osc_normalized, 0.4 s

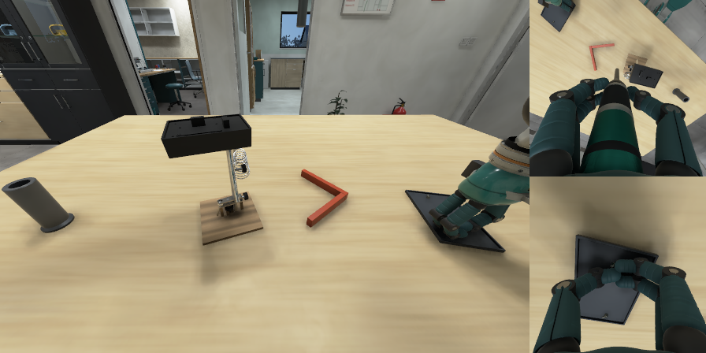R 414 -365 1, 0 -1 -100, -9 100 -1, 0, tips 0 -5 128, 12 5 129, -12 4 129. L 462 -40 425, -1 -1 -100, -51 86 0, 23, tips 0 20 144, 12 -20 145, -12 -21 146. Base. Head 0 35. Camera 196 0 283, 82 0 -58, 0 -100 0

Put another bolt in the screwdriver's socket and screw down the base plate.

[-0.005, 0.001, -0.003, 0.000, 0.000, 0.000, 1.00, 0.000, -0.010, 0.009, 0.000, 0.011, 0.012, 0.000, 0.011, 0.011, 0.000, 0.000, 0.000, 0.000, 0.000, 0.000, 0.87, 0.000, 0.000, 0.000, 0.000, 0.000, 0.000, 0.000, 0.000, 0.000, 0.000, 0.000, 0.000, 0.000, 0.000]
